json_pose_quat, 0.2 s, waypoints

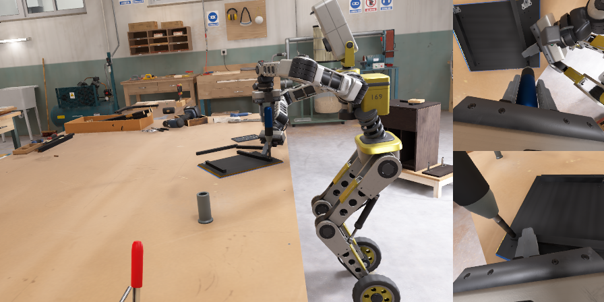R 417 140 37, 36 74 -57, 90 -44 0, 0. L 394 163 197, 0 0 -100, -95 -33 0, 34. Base. Camera 316 1846 521, 15 -95 -26, -99 -13 -8
{"right": {"position": [0.417, 0.140, 0.037], "rotation": [0.245, -0.751, -0.469, -0.394], "gripper": 0.000}, "left": {"position": [0.394, 0.163, 0.197], "rotation": [0.001, -0.814, 0.581, 0.001], "gripper": 0.034}, "base": [0.000, 0.000, 0.000]}

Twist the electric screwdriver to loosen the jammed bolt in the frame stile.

{"right": {"position": [0.417, 0.137, 0.015], "rotation": [0.232, -0.766, -0.470, -0.373]}, "left": {"position": [0.392, 0.163, 0.197], "rotation": [0.004, -0.928, 0.373, 0.006], "gripper": 0.000}}
